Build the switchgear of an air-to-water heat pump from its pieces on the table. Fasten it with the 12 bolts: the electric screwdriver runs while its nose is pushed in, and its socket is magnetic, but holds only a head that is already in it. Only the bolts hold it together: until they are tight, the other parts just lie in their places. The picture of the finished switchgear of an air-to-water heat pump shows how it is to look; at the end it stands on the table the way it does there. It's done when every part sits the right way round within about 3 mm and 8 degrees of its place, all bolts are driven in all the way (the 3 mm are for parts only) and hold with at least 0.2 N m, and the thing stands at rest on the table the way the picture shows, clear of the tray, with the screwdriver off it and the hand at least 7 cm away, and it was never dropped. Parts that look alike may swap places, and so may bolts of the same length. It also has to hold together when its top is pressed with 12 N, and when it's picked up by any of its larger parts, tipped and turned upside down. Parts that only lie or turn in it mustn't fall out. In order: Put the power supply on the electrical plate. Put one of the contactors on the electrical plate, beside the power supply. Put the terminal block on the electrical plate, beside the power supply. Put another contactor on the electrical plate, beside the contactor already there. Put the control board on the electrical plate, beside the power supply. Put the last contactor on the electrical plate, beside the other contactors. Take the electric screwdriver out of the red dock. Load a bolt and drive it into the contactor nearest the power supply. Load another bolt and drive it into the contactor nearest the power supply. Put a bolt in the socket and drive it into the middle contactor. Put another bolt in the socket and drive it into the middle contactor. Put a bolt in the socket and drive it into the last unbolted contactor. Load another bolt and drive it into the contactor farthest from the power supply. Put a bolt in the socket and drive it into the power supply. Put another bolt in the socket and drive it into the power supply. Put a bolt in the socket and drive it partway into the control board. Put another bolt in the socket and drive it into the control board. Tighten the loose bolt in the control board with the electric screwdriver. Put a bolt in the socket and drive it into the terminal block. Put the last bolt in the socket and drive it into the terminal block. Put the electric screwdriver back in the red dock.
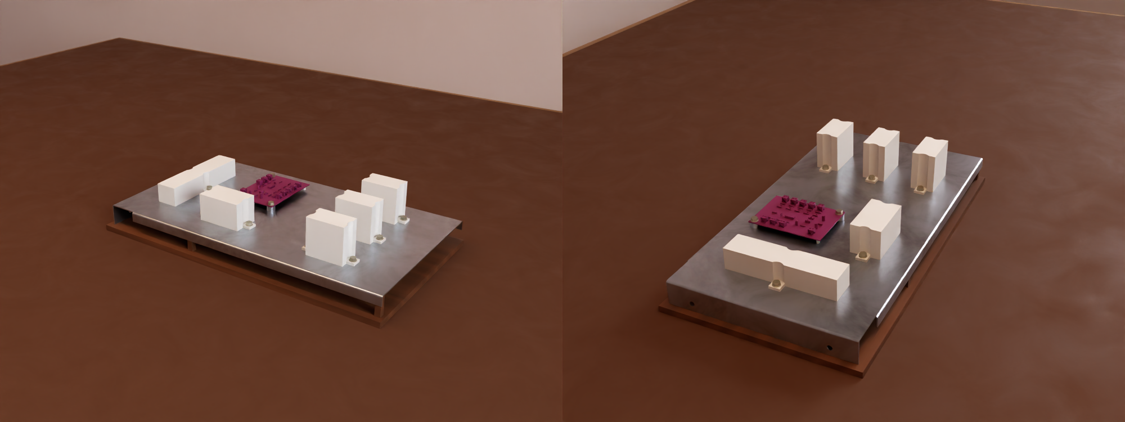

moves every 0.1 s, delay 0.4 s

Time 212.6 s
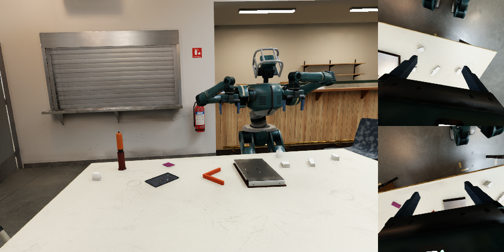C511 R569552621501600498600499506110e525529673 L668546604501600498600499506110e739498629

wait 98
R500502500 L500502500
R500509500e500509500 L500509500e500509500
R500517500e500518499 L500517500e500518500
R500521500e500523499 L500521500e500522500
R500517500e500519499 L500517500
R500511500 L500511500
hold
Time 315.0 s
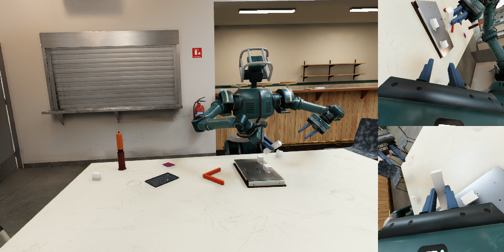C511 R603584519571570506468540414022e516557573 L657574543421561498452440565036e741554607

R480519473494484526500 L536504510499510470500
R484523480497488520500 L531503509500509474500
R491527489498492512500 L521502506501507481500
R496528495499495506500 L512501504501504488500
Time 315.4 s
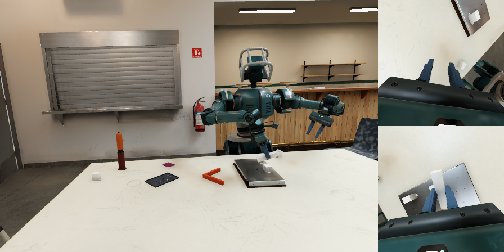C511 R592591504530595502481508402022e529546563 L673576548461592500439474575036e742546606

R499526498 L505501502501502494500
R500520500
hold
hold
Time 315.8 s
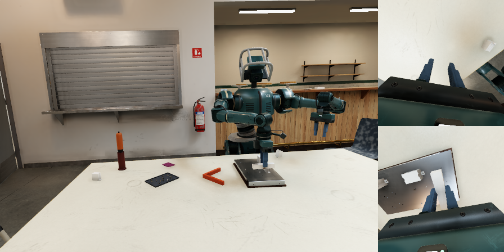C511 R584600495500600499498499400022e542543558 L685577552496600502444497583036e741543603

R501500500
L500500500
hold
hold
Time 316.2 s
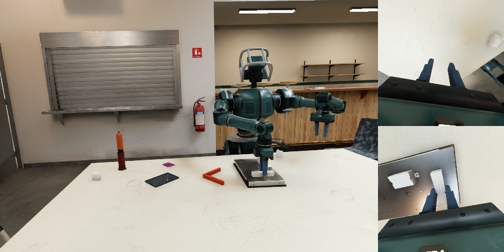C511 R584608495498600499500499400022e544547558 L686578552502600502445499584036e741543602

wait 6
R500501500500500501500
R501503500
R501505501
R500505501
R499504500
R499504500
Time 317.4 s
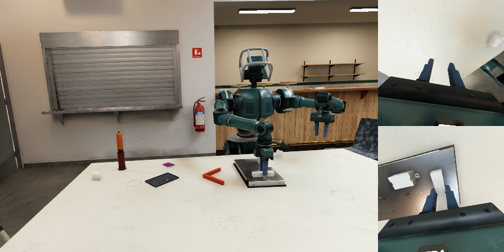C511 R584609495498600499500499400022e544547558 L686578552502600503445499584036e741543602

hold
R500505501
R499505501
R498505501
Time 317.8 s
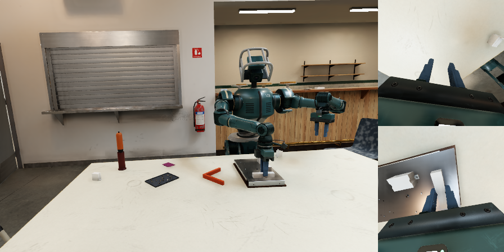C511 R585610495498600499500499400022e545547558 L686578552502600502445499584036e741543602

R497505500
R498505498
R499505498
R500505499
hold
R499506500
hold
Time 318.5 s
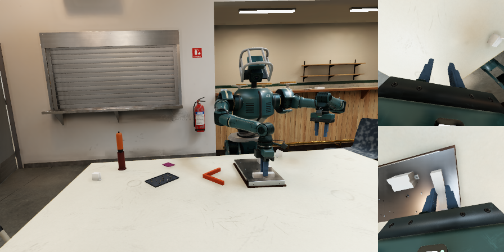C511 R585610495497600499500499400022e545547558 L686578553502600502445499584036e741543602

R499507500
hold
hold
hold
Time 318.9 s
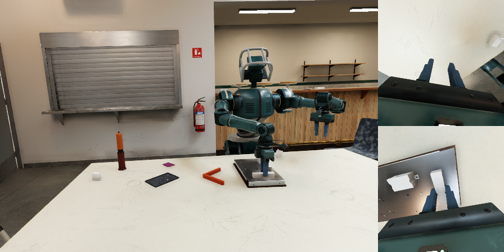C511 R585610495497600499500499400022e545547558 L686578553502600502445499584036e741543602

hold
hold
hold
R499507500500501500500
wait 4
R498507500
R497507500499501500500
R496507499
hold
R498507498
R499507499
R499507500
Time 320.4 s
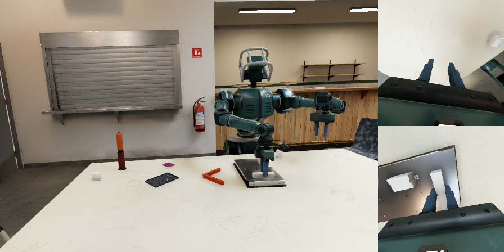C511 R585610495497600499499499400022e545547558 L686578553502600502445499584036e741543602

R498507501
R497507502
R497507501
R497508500
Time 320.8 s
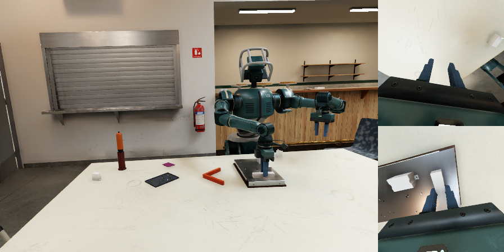C511 R585610495497600499499499400022e545547558 L686577553502600502445499584036e741543602

hold
R498508500500500500500
hold
hold
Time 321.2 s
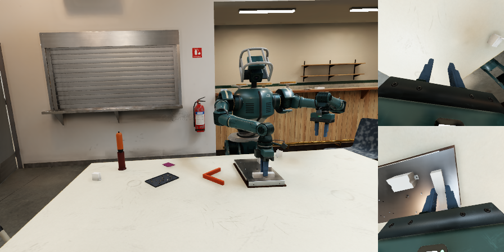C511 R585610495498600498499498400022e544547558 L686578552502600502445499584036e741543602

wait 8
R497508499
hold
hold
R499508498
R499508499
R498508501
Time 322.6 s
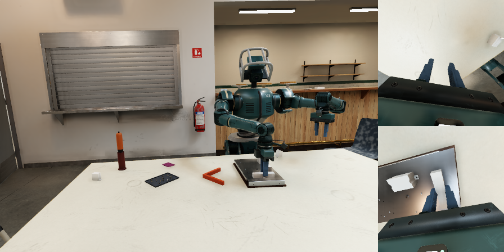C511 R585610495498600499499499400022e545547558 L686577553502600502445499584036e741543602

R496508501
R495507500
R495507499
R496508498
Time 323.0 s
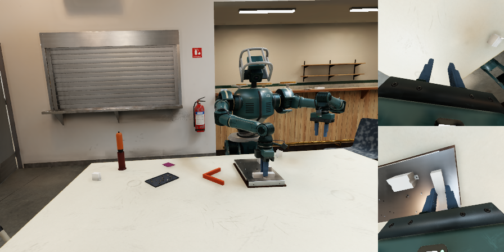C511 R585610495498600499499499400022e545547558 L686577553502600502445499584036e741543602

hold
R497509499
hold
hold
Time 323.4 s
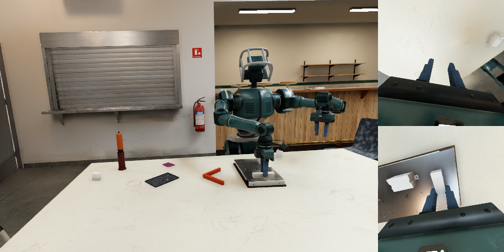C511 R585610495498600498499498400022e545548558 L686578553502600502445499584036e741543602

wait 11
R496509499
R496509500
R495509501
R494509500
R494509498
R495509498
R497509497
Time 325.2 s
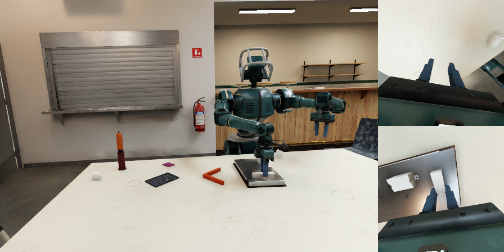C511 R585610495498600499499499400022e545548558 L686577553502600502445499584036e741543602

R498509498
R498509500 L500501499500500500500
R497510500
R496511499
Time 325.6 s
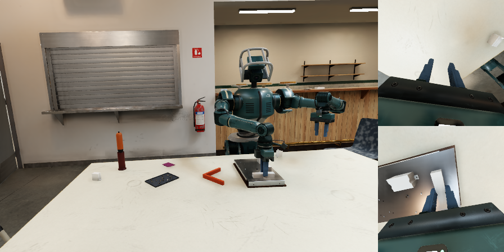C511 R585610495498600499500499400022e545548558 L686577553502600502445499584036e741543602

hold
hold
hold
hold
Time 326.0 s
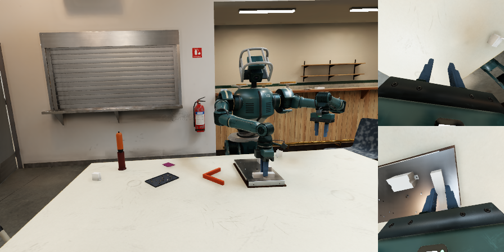C511 R585610495498600499500499400022e545548558 L686578553502600502445499584036e741543602

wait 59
R496511499500501500514
R496511499500501500511
hold
hold
hold
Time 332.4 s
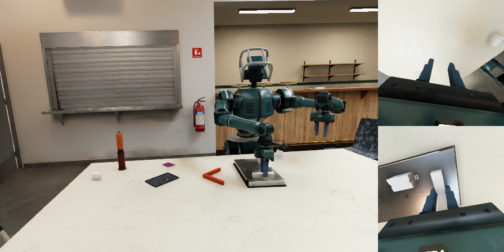C511 R585610495498600499500499400022e545548558 L686577553502600502445499584036e741543602

hold
R500502500
R500495500
R499486500
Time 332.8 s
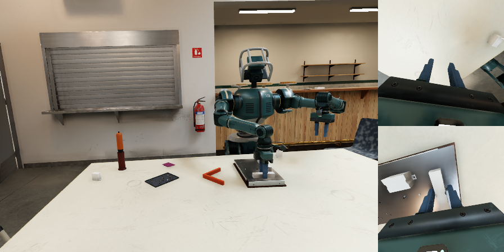C511 R584612495498600499499499400033e545549558 L686578552502600502445499584036e741543602

R499474499
R500467501499499500510
R507468510499498501500 L500500500
R515473523500496501500
R522485533499494502500
R525495540499493503500
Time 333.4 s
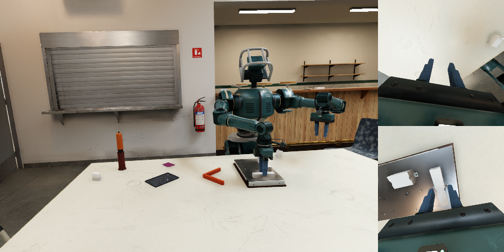C511 R583607495498600499499499400033e543546558 L686578552502600502445499584036e741543602

R527502543499492503500
R527504542499492503500
R528504542500492503500
R527503541500492503500e508499498
